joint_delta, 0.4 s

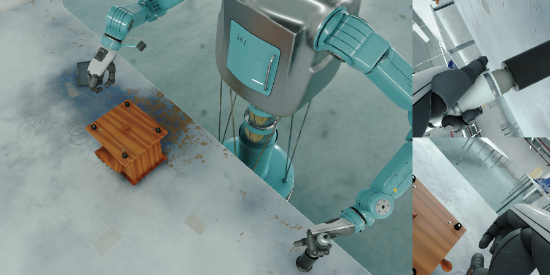R joints 31 45 -20 118 37 -76 26, 516 -269 238, 16 3 -99, 97 18 16, 3, tips 18 34 107, 18 60 108, 6 43 74. L joints -37 57 16 99 5 13 -24, 424 524 145, 81 46 -37, -50 86 -4, 0, tips 66 -95 79, 21 -30 73, 5 -30 60. Torso joints 347. Base. Camera 807 525 1042, -41 -43 -80, -74 68 1

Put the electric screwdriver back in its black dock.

R500500500500499500500501t500500500i500500500m500500500 L507498490493499502499500t498499500i500500493m501495496 B500500500
